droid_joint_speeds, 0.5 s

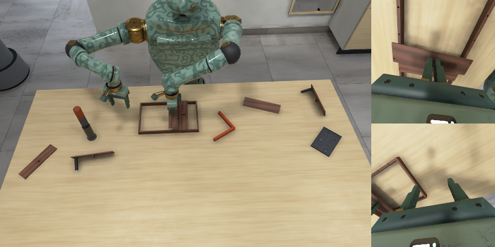R joints 94 73 -75 124 -130 118 26, 436 -330 121, 0 0 -100, -26 -97 0, 70. L joints 124 -5 -117 93 -90 73 -22, 444 -69 66, 0 0 -100, -100 0 0, 7. Torso joints 198. Base. Camera 1322 -23 1190, -58 1 -82, 4 100 -1

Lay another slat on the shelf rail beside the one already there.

[0.00, 0.00, 0.00, 0.00, 0.00, 0.00, 0.00, 0.36, -0.08, -0.02, -0.05, -0.01, -0.06, -0.08, 0.06, 1.00, 0.000, 0.000, 0.000, 0.000]
